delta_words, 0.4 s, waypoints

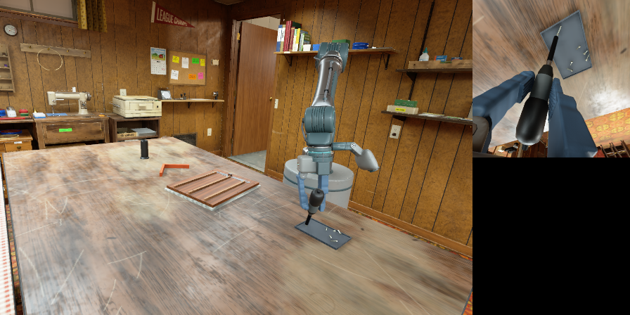R 263 337 704, 9 98 -17, 100 -9 -2, 30. Base. Camera 1213, 2 28 96, 100 -7 0

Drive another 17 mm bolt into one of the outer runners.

R right 2 down 3 away 5 tipaway 0 close 9
